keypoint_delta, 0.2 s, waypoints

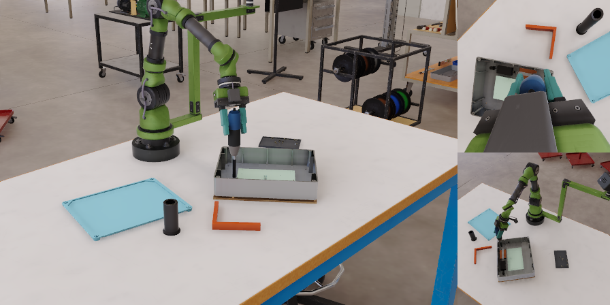R 19 589 1560, 12 88 -45, -97 0 -26, 42. Camera 803, 0 39 92, 100 0 0

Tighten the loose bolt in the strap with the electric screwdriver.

R500510501462500490539500510
